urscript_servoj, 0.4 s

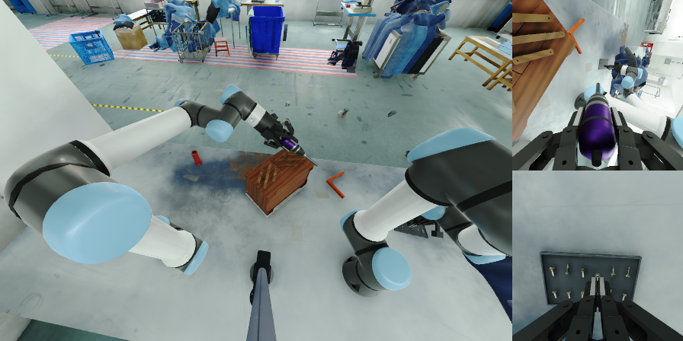R joints -69 0 141 141 90 -66, 312 -694 45, 0 0 -100, 5 100 0, 2. L joints 18 -4 107 115 35 25, 411 -47 390, -14 -82 -56, 8 -57 82, 36. Camera -87 11 856, 60 9 -80, 15 -99 0
servoj([-1.1995, -0.0040, 2.4604, 2.4580, 1.5718, -1.1457]) # right
rq_move(248) # right
servoj([0.3213, -0.0706, 1.8600, 2.0072, 0.6089, 0.4349]) # left
rq_move(149) # left

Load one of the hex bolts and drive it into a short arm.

servoj([-1.2004, -0.0240, 2.4480, 2.4234, 1.5726, -1.1467]) # right
rq_move(252) # right
servoj([0.3201, -0.0716, 1.8604, 2.0068, 0.6062, 0.4341]) # left
rq_move(178) # left
